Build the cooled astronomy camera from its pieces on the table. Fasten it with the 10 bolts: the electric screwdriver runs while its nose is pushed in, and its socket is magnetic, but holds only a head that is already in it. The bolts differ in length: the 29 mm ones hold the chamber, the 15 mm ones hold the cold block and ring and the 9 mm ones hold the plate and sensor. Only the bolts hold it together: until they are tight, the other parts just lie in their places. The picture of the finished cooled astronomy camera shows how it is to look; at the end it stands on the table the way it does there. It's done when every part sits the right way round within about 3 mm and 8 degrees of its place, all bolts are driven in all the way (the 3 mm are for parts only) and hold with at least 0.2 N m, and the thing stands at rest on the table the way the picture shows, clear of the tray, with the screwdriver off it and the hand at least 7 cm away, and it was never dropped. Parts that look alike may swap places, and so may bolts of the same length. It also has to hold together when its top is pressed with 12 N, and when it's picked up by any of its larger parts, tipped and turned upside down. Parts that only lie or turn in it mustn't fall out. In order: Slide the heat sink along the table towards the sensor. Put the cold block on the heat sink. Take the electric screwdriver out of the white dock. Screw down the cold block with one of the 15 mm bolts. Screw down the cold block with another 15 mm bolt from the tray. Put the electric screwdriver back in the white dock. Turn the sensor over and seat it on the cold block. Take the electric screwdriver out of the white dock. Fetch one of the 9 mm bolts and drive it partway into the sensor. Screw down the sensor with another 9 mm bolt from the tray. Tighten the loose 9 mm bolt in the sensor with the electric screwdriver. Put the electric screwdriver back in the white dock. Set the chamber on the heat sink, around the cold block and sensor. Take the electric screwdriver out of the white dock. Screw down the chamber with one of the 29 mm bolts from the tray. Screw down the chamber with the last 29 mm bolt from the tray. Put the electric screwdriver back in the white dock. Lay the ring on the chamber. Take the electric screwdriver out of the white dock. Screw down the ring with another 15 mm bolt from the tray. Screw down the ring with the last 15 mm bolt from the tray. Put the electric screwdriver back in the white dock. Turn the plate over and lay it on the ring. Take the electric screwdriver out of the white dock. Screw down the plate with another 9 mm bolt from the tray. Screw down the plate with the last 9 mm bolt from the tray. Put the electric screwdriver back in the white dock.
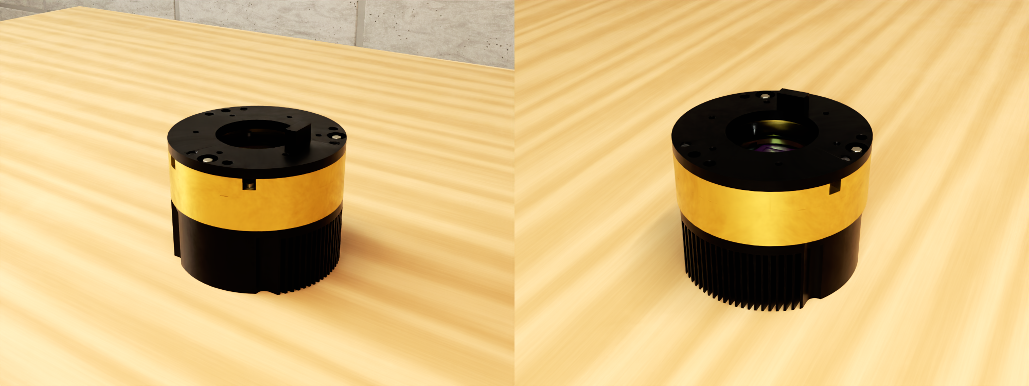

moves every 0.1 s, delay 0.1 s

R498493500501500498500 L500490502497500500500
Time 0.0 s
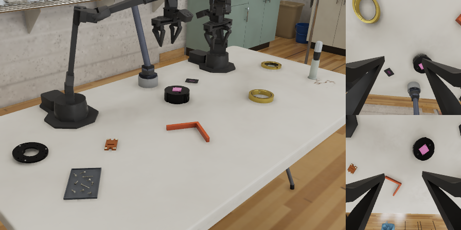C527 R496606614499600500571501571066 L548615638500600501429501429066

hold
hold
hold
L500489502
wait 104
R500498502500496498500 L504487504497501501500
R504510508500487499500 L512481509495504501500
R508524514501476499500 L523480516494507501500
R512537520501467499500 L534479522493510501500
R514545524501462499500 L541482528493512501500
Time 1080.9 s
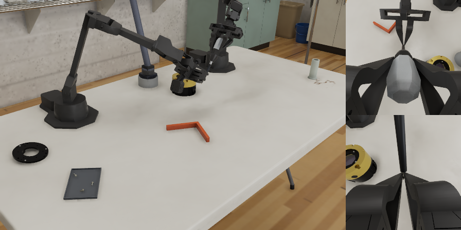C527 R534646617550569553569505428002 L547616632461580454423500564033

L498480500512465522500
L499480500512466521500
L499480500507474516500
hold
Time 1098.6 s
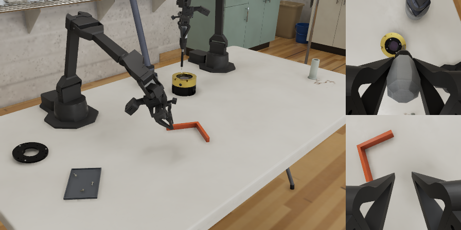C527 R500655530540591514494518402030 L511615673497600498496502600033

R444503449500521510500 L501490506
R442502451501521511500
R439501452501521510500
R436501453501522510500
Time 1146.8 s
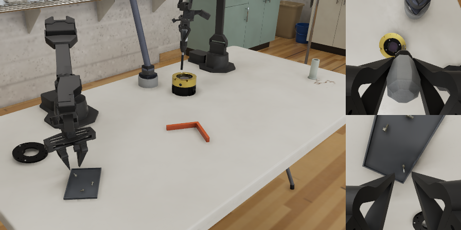C527 R426669489500600501415501447030 L512618673493600495498505600033

L520492452492497517500
L526497450490495518500
L531496449488494517500
L536495450487493516500
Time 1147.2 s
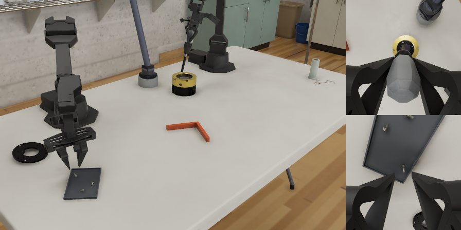C527 R426669489500600501415501447030 L519617660478597488494511599033

L540493450487492515500
L542492452486491514500
L544491455486491512500
L544491459485490511500
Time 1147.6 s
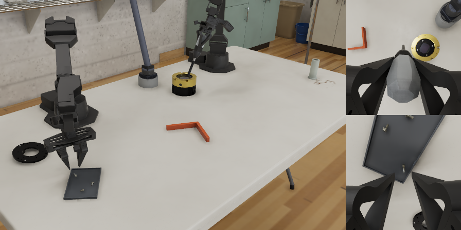C527 R426669489500600501415501447030 L531617645465590473485522596033

L541492465486491509500
L536493471488491507500
L528494478490493505500
L521494485492495504500
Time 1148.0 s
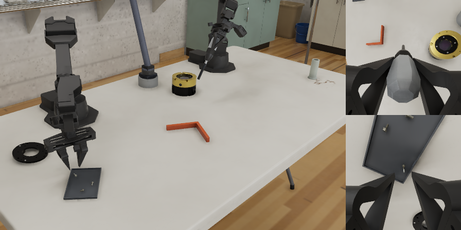C527 R426669489500600501415501447030 L543616635461583459474533591033

L513494490
hold
hold
L501493499498499501500
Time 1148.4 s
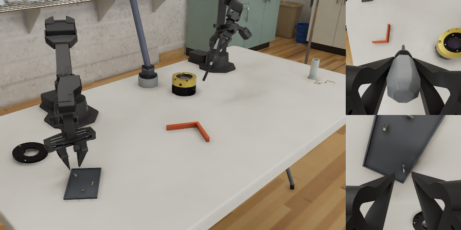C527 R426669489500600501415501447030 L548617632461580455471536589033

L500492499
hold
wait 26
R501495496498500499482
R503499494
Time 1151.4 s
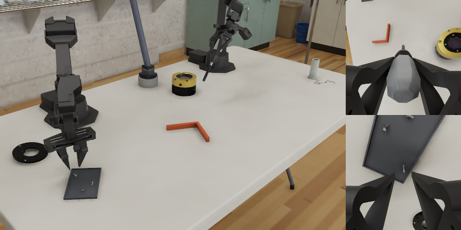C527 R426669489500600501415501447030 L548617632461580455471536589033

R506503491498499499500
R507506488
R509506487497499498500
R507504487497499498500
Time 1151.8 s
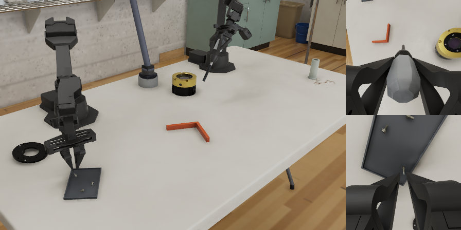C527 R427671488501600501415501447012 L548617632461580455471536589033

R506502489
hold
hold
R503496494
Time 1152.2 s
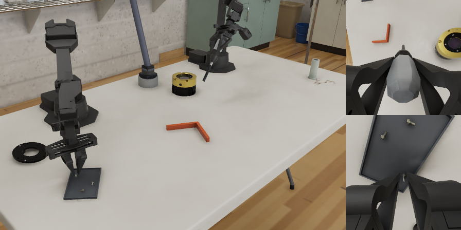C527 R428673486502600500415502447012 L548617632461580455471536589033

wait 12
R501497496
R500499498
R499501499
R499503500
